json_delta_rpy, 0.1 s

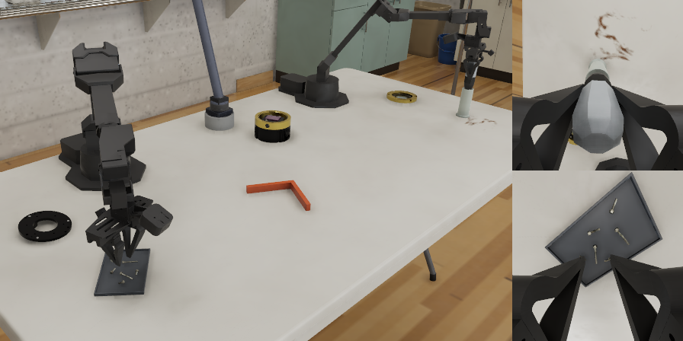R 494 -685 50, -3 1 -100, -29 96 2, 30. L 519 719 152, 0 0 -100, 25 -97 0, 33. Camera 1310 -1138 703, -63 63 -45, 70 71 2

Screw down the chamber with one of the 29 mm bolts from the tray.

{"right": {"grip": 0.31}, "left": {"grip": 0.43}}
